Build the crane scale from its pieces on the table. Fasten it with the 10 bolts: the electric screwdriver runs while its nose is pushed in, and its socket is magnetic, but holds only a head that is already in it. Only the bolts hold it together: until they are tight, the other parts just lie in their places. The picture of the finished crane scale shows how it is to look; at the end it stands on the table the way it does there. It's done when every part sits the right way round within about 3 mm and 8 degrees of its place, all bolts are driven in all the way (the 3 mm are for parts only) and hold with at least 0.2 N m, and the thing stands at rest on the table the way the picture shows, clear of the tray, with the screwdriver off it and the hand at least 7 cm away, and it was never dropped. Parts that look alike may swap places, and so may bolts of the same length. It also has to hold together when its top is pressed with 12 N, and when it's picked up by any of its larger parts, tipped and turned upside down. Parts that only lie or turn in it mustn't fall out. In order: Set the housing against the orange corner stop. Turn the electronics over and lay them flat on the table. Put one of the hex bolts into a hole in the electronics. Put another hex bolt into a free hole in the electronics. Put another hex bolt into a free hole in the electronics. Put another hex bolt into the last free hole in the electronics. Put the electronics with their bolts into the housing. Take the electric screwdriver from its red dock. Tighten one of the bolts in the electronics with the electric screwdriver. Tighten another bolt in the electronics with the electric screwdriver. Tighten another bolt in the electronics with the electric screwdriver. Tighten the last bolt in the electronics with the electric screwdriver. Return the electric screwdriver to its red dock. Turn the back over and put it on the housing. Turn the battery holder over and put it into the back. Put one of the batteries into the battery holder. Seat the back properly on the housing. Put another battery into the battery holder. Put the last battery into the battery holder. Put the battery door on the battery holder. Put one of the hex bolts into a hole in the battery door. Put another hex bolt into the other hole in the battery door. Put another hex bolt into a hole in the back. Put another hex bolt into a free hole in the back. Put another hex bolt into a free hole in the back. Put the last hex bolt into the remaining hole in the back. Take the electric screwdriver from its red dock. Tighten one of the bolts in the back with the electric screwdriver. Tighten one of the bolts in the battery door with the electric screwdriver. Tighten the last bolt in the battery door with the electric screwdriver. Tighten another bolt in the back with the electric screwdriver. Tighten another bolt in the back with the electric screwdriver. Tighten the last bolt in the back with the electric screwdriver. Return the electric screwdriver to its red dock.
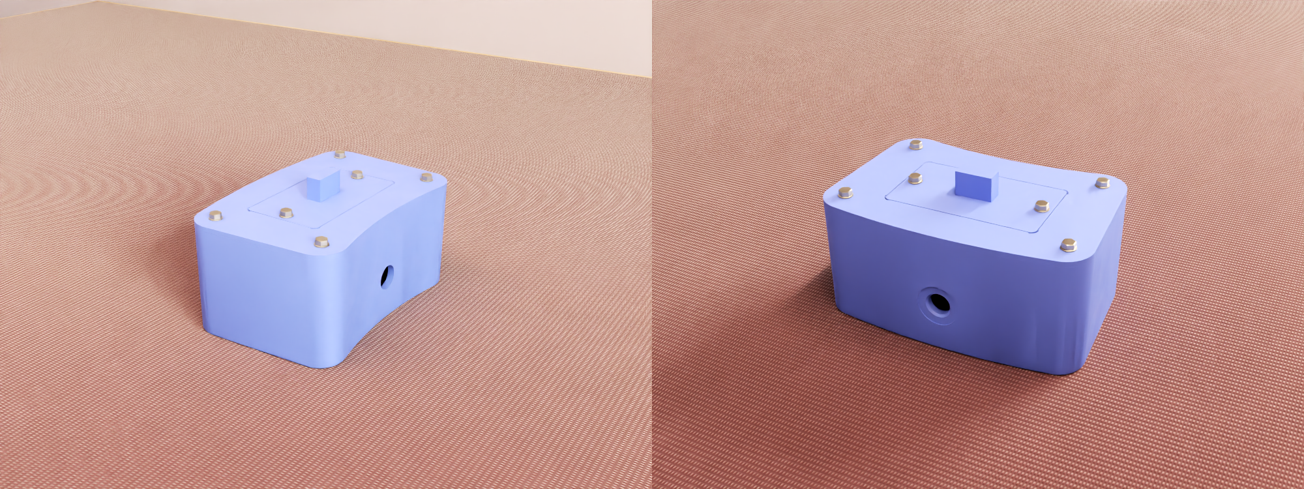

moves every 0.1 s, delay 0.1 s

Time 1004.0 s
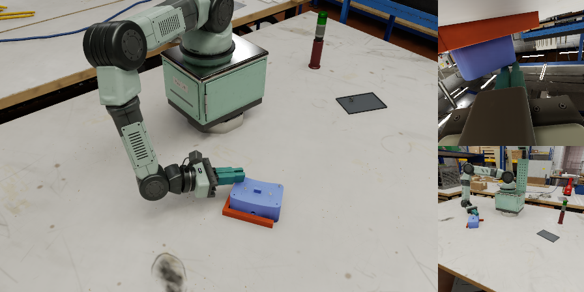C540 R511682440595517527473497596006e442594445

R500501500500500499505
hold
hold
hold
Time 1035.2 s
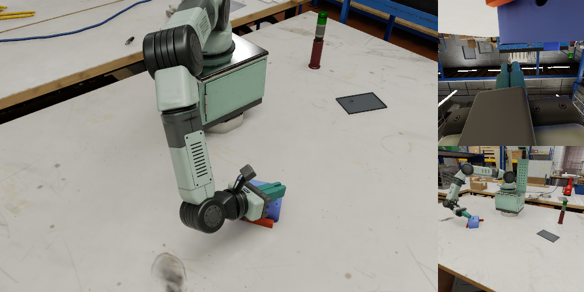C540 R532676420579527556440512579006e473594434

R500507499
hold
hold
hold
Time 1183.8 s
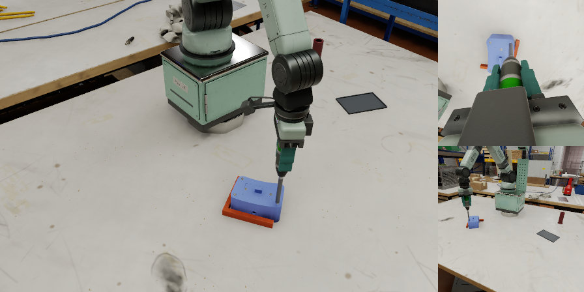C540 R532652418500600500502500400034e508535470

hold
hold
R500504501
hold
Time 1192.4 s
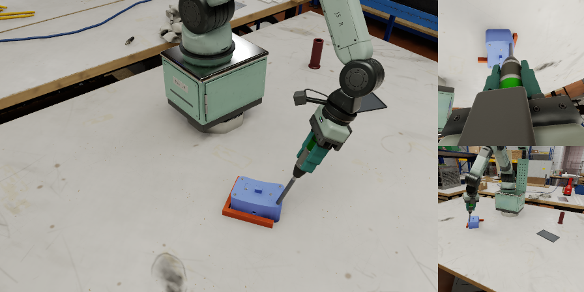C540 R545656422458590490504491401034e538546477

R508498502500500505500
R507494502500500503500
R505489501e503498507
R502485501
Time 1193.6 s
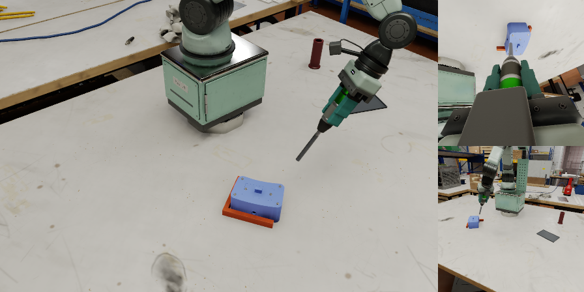C540 R561638444454588489505490401034e540537494

R518491552502500496500
R518491552502500496500
R516493551501500495500
R514495552501500495500
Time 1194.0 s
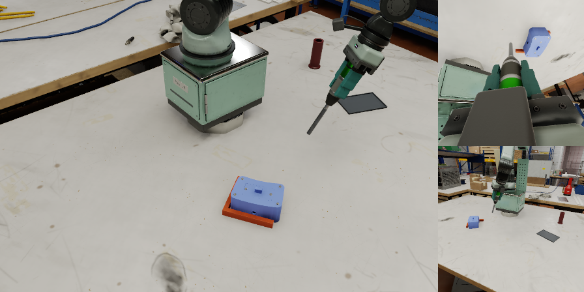C540 R569634465460591491504492400034e536531504

R513496553502500495500
R513495553502500495500
R513495552501500495500
R514494552501500496500
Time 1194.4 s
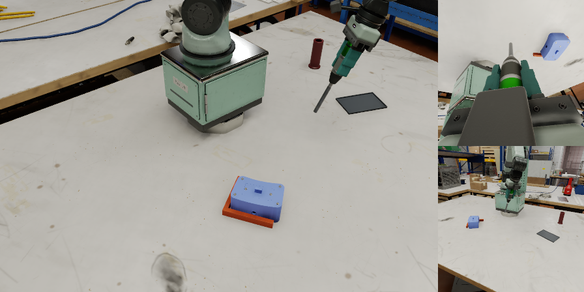C540 R574632488467594493504493400034e532527513

R515495553502500496500
R517496552502500495500
R516499552501500495500
R515500554501500495500
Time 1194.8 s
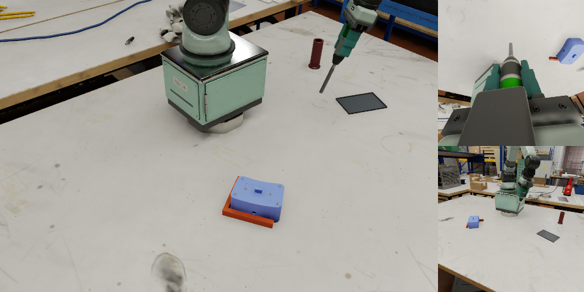C540 R581630510473596494503495400034e531525520

R514499554502500495500
R514498555502500495500
R514499553501500496500
R514502554501500496500
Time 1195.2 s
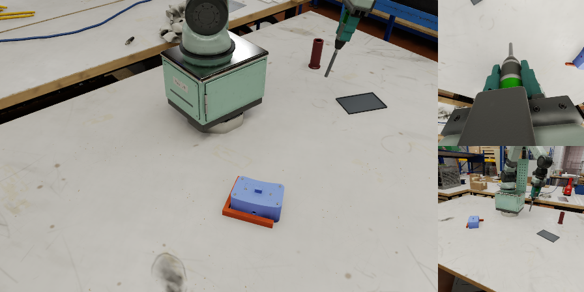C540 R587630533480598496503496400034e532526527

R513502553502500495500e507506522
R512500552502500495500
R510499552501500495500
R508500553501500495500
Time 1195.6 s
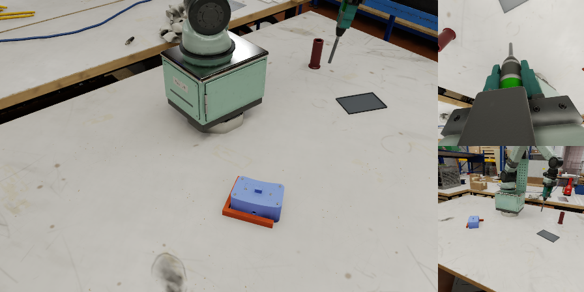C540 R592631556486599498503498400034e535528536

R505500555501500495500
R503500556501500495500
R500500557502500495500
R497501556502500496500
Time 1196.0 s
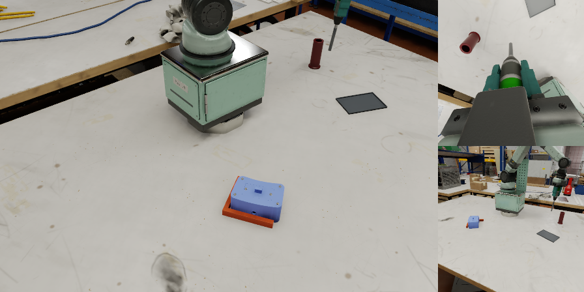C540 R595631579494600498502499400034e537532545

R496501554501500496500
R494502552
R493509546501500498500
R493518540
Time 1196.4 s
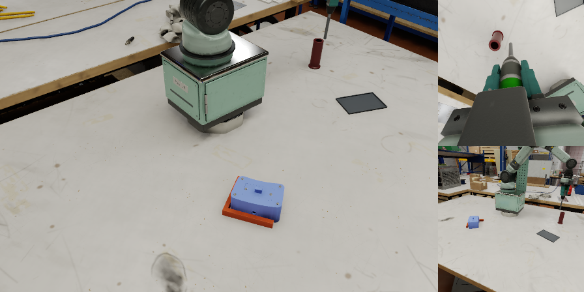C540 R593632603499600500502500400034e538536556

R496532524
R498546510
R500551500
R501549498
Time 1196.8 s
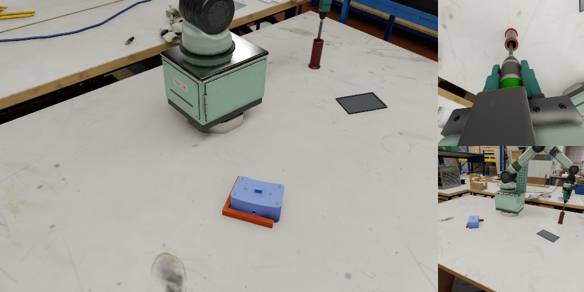C540 R591645614500600500502500400034e542544565

R501538498
R500528499
R500518499
R500514499500500500516
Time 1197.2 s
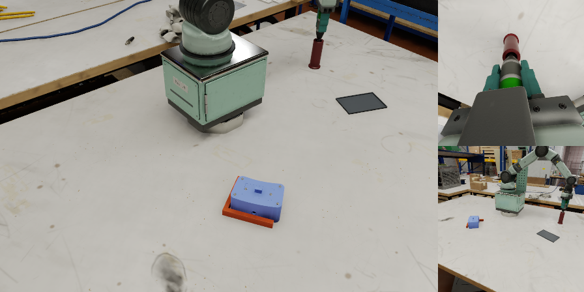C540 R591663614500600501502501400034e547552569

R500507500
R500502500
hold
hold
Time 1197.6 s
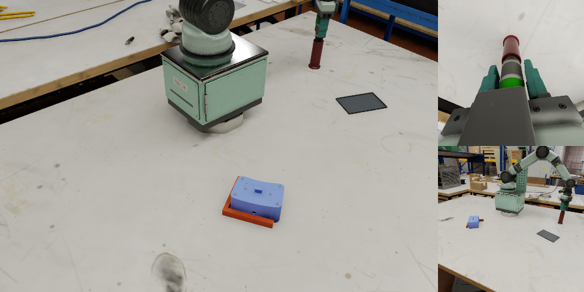C540 R591667614500600501502501400050e548554570

hold
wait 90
R500497500
R500491500
R500482500
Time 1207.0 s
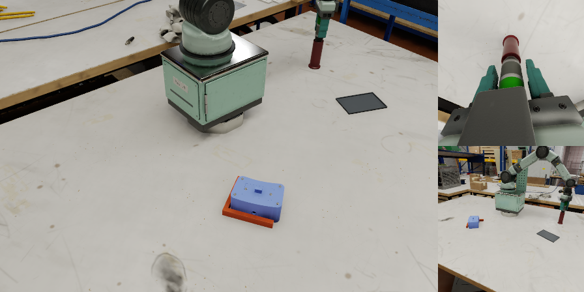C540 R591666613500600501502501400050e548554570

R500470499
R499460499
R497454500
R497459501
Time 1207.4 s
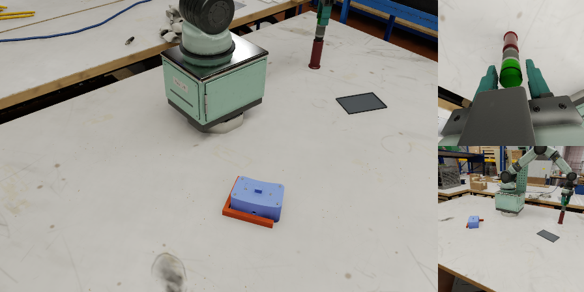C540 R591652613500600501502501400050e544547567

R499467502
R500481502
R501492501
R500498500
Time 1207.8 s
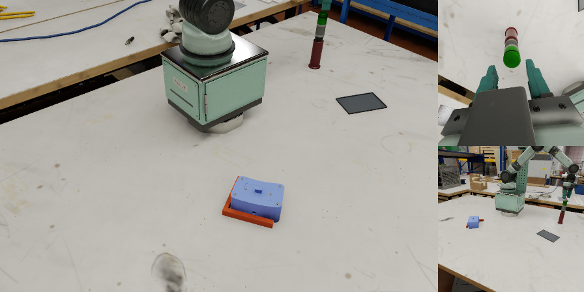C540 R590640614500600501502501400050e540541564

R500500500
hold
hold
hold
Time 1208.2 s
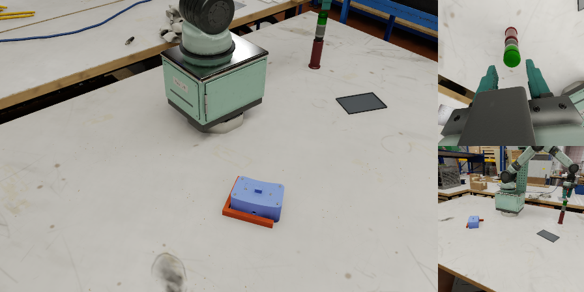C540 R590640614500600501502501400050e540541564

hold
hold
hold
hold
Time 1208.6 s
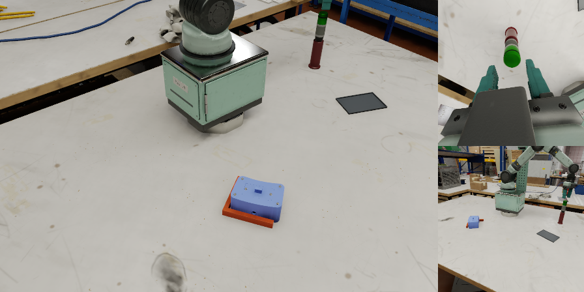C540 R590640614500600501502501400050e540541564

done
